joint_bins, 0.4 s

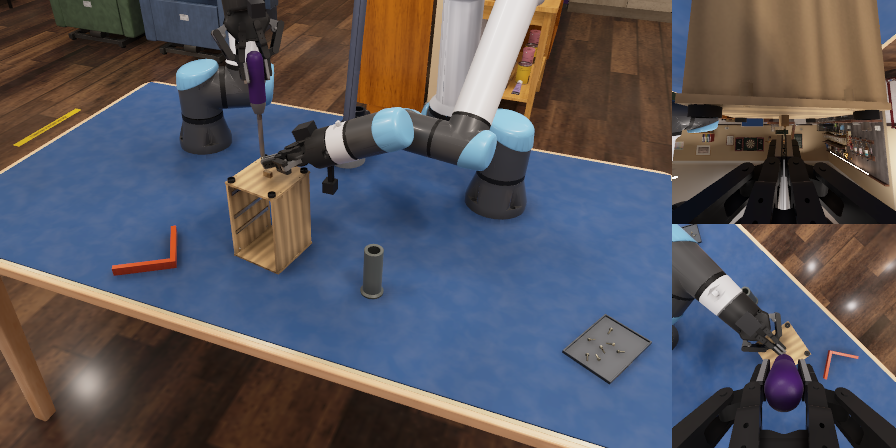R joints 30 -6 91 105 84 -14, 437 -22 425, 24 25 -94, 71 -71 -1, 31. L joints 10 5 131 155 27 -69, 438 3 234, 0 -90 -43, 100 0 0, 2. Camera 1363 506 845, -75 -30 -59, -37 93 0

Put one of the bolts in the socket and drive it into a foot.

128 128 127 127 128 128 65 128 128 128 128 128 128 0
